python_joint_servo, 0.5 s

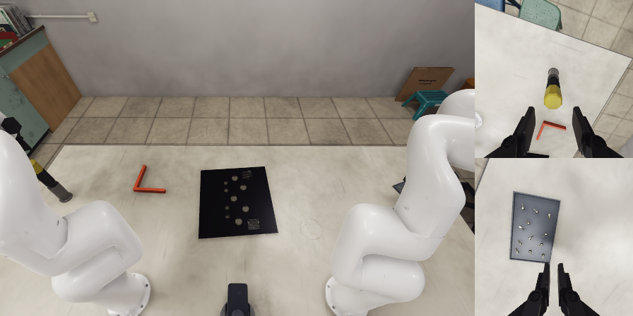R joints -11 23 -31 111 8 55 104, 443 -663 102, -13 0 -99, -51 86 7, 11. L joints -39 6 -8 103 1 71 -120, 409 698 270, 0 0 -100, 95 30 0, 54. Camera -82 0 806, 66 0 -75, 0 -100 0
right.servo_j([-0.200, 0.402, -0.533, 1.945, 0.147, 0.953, 1.810])
right.gripper.move(0.011)
left.servo_j([-0.684, 0.101, -0.133, 1.799, 0.013, 1.241, -2.090])
left.gripper.move(0.054)

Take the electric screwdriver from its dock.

right.servo_j([-0.240, 0.594, -0.604, 1.763, 0.276, 0.992, 2.204])
right.gripper.move(0.009)
